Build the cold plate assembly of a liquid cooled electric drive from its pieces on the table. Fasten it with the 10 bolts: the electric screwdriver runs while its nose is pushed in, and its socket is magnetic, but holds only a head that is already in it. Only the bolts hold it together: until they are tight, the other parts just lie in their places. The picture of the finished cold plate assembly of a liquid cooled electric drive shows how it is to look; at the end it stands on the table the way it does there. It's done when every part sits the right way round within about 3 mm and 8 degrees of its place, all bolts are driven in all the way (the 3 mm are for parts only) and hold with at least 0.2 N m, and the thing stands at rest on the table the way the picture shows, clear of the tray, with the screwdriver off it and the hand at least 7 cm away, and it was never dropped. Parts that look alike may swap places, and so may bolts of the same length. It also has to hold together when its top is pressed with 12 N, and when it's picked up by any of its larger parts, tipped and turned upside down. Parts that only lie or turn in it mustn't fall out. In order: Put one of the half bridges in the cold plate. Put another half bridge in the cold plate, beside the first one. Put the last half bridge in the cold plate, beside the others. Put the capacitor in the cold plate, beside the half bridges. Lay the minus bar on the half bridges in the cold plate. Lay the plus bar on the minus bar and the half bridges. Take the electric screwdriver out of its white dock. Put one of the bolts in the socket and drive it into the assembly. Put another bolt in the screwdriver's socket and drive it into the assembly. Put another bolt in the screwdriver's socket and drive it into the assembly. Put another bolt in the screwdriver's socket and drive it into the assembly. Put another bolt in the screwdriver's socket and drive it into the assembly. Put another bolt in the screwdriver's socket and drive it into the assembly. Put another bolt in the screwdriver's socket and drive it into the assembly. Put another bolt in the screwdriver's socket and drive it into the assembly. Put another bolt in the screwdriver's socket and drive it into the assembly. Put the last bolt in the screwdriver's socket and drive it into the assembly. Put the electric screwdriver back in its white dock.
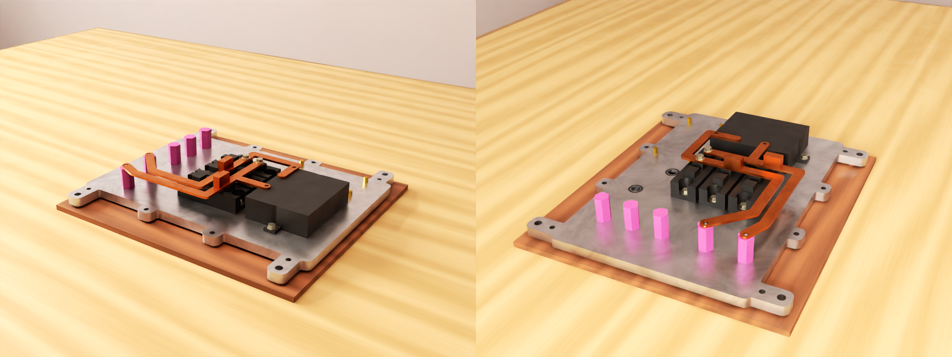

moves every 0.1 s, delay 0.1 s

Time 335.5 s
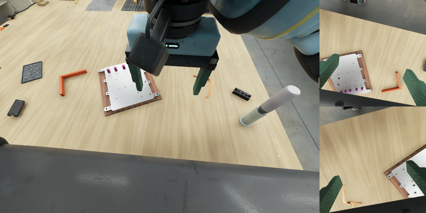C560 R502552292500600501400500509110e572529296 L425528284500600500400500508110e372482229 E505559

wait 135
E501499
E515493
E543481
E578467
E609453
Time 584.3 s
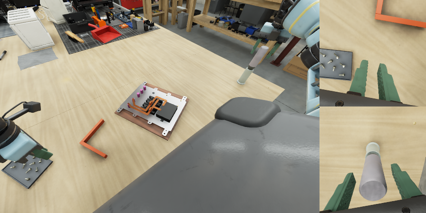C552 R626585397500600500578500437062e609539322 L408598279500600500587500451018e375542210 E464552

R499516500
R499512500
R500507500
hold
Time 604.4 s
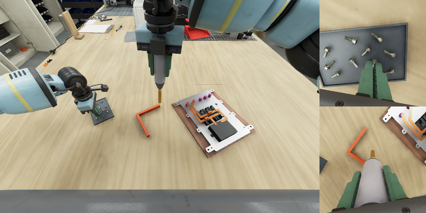C552 R498560330499600500599501483036e567520298 L421624335500600500522500402003e375552275 E500552

L500493499
L500488500
L500487500
L500491500
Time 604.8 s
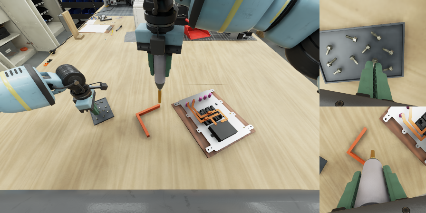C552 R498560330499600500599501483036e567520298 L421620335500600500522500402003e374551275 E500552

hold
hold
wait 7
L501494500500501500500
L503486500500501499500
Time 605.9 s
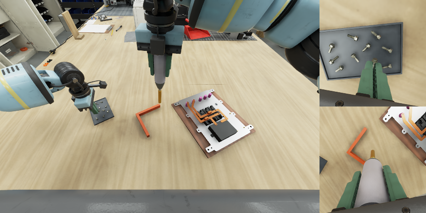C552 R498560330499600500599501483036e567520298 L421619335500600500521500402003e374550275 E500552

L515482500496504492500e503493504
L532484499492509484500
L545487500490513478500
L552491498489515474500
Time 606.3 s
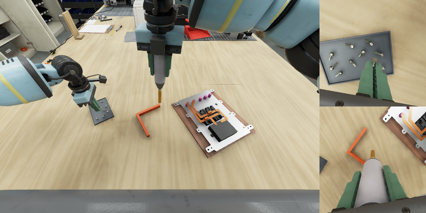C552 R498560330500600500599501483036e567520298 L433612335520597489508487401003e378550279 E500552

L554493498490515472500
L554494498492514471500
L555494497494513470500
L557494497495512469500
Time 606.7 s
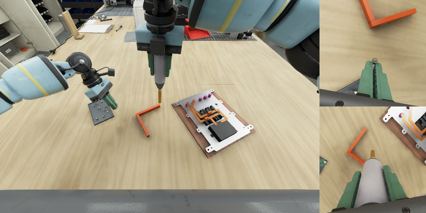C552 R498560330500600500599501483036e567520298 L456609334554579469479477405003e388559285 E500552

L557494496496511469500e532526511
L556493496496510469500
L555492496497508469500
L553494496498506469500
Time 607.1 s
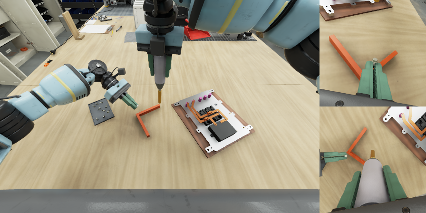C552 R498561330500600500599501483036e567520298 L481607332577545455456487411003e403571289 E500552

L546494497499504475500
L537494496499502482500
L525493495500501490500
R500499499 L513493496500500496500
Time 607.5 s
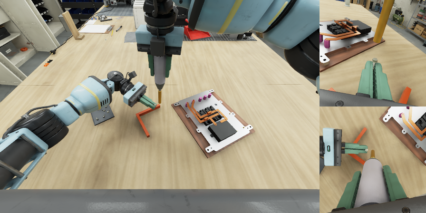C552 R498561330499600500599501483036e567520298 L497604331585521451450500413003e416579290 E500552

L506493497
L501495499
L500496500
hold
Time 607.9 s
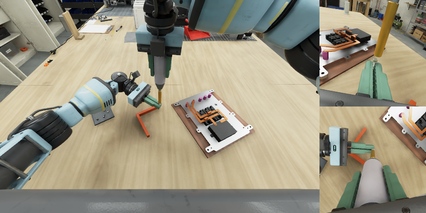C552 R498561330499600500599501483036e567520298 L498601330585520451450500413003e415579290 E500552

hold
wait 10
L500498499
L499496498
L499495498
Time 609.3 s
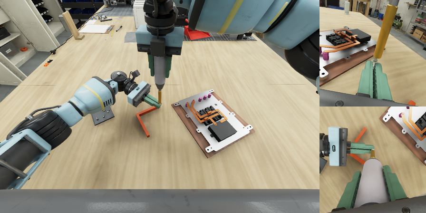C552 R498561330499600500599501483036e567520298 L498601330585520451450500413003e415579290 E500552

L499496499
L500495500
L500493500
L500493500
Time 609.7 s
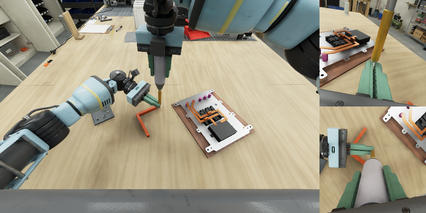C552 R498560330499600500599501483036e567520298 L498599330585521451450500413003e414578290 E500552

L500494500
L501494500498500496500
L501495500496500493500
L501497499495500492500
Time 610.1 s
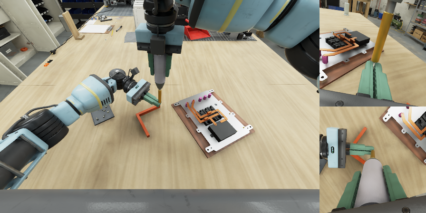C552 R498560330499600500599501483036e567520298 L498598330585518451450500413002e414579290 E500552

L501496500496500491500
L501496499496500491500
L501497499495500491500
hold
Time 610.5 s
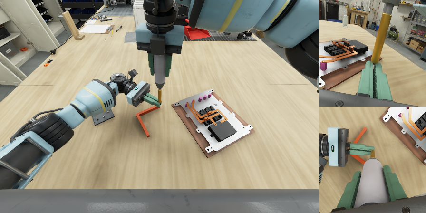C552 R498560330499600500599501483036e567520298 L499597329587503450450500413003e417582289 E500552

L501498500499500497500
hold
hold
L500501500
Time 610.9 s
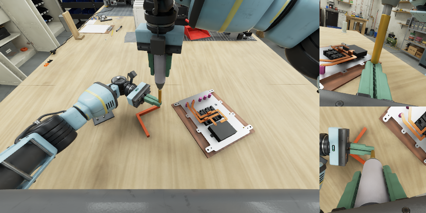C552 R498560330500600500599501484036e567520298 L499597329587501450450501413003e418583289 E500552

L500503500
L500503500
hold
hold
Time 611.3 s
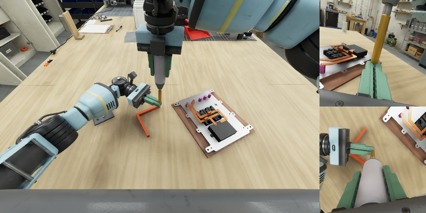C552 R498560330500600501599501483036e567520298 L499598330587500450450501413002e419583288 E500552

hold
hold
hold
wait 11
L500499499500500500514
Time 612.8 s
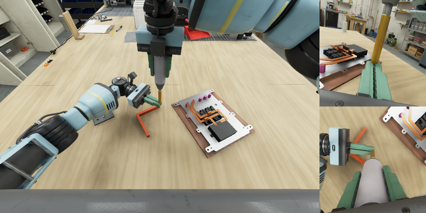C552 R498561330500600500599501483036e567520298 L499598330587501450450501413002e419583288 E500552

L500500499500500500510
L500500500
L495501503
L488502506500500501500
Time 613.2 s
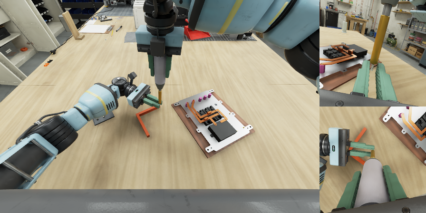C552 R498561330500600500599501483036e567520298 L498598330587501450450501413012e419583289 E500552

R505499501 L476506508502500507500
R512499503 L463509508506500516500
R524499505 L454510507510499525500e459474501
R534500505 L450511507512498530500
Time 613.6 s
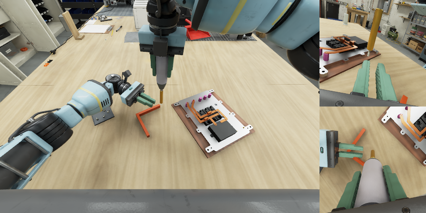C552 R502561331499600500599501483036e572521298 L486601333585517451450498413012e409576289 E500552

R543502506 L448511506513498531500
R547503508 L448510506513498532503
R549503509 L447510507513497532500
R548502509 L446510508514497532500
